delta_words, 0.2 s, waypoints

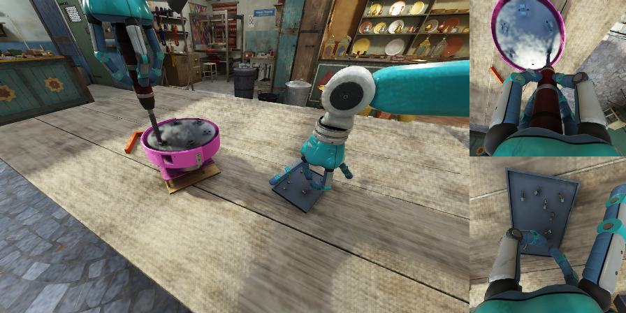R 186 281 271, 0 100 0, 10 0 -99, 8, tips 0 -11 111, 96 0 108, 0 11 111, -96 0 108. L -174 54 312, -6 100 1, 71 5 -70, 23, tips 0 19 122, 20 0 123, 0 -17 122, -16 0 123. Base. Head 7 37. Camera 316, 0 60 80, 100 0 0

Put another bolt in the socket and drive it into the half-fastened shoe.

R down 7 away 2 cw 1 open 1t500500500i501500500m500500500r500500501 L down 5 tipaway 0 close 15t502476485i464509473m511523486r527510482 B500500500 E499500
